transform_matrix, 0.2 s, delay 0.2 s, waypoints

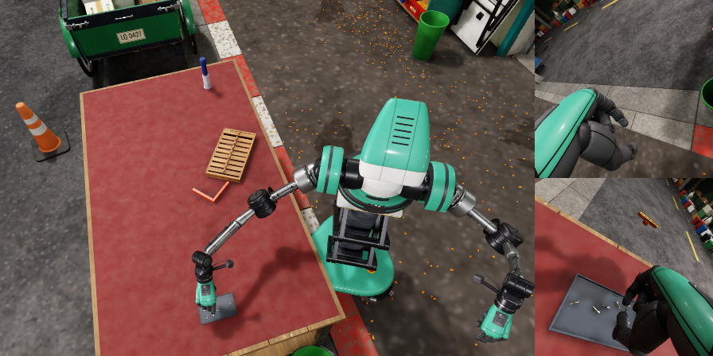R 582 -570 54, 3 1 -100, 95 31 3, 2, tips 17 34 107, 18 60 108, 7 43 74, -10 40 66, -21 39 60. L 542 350 261, 0 -1 -100, -96 26 0, 14, tips 15 -26 124, 15 -67 126, 6 -43 75, -10 -40 66, -21 -39 59. Base. Camera 959 -242 1579, -55 -13 -83, -21 98 -2
right matrix: -0.306 0.952 0.031 0.582 0.952 0.306 0.015 -0.570 0.004 0.034 -0.999 0.054; gripper: 0.002; thumb: 0.017 0.034 0.107; index: 0.018 0.060 0.108; middle: 0.007 0.043 0.074; ring: -0.010 0.040 0.066; little: -0.021 0.039 0.060
left matrix: -0.263 -0.965 0.001 0.542 -0.965 0.263 -0.007 0.350 0.007 -0.003 -1.000 0.261; gripper: 0.014; thumb: 0.015 -0.026 0.124; index: 0.015 -0.067 0.126; middle: 0.006 -0.043 0.075; ring: -0.010 -0.040 0.066; little: -0.021 -0.039 0.059
base: 0.000 0.000 0.000

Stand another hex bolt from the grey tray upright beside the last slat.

right matrix: -0.307 0.951 0.034 0.584 0.952 0.307 0.010 -0.569 -0.001 0.036 -0.999 0.054; middle: 0.007 0.043 0.073; ring: -0.010 0.040 0.065; little: -0.021 0.039 0.059
left matrix: -0.263 -0.965 0.004 0.541 -0.965 0.263 -0.007 0.350 0.005 -0.005 -1.000 0.262; index: 0.016 -0.067 0.125
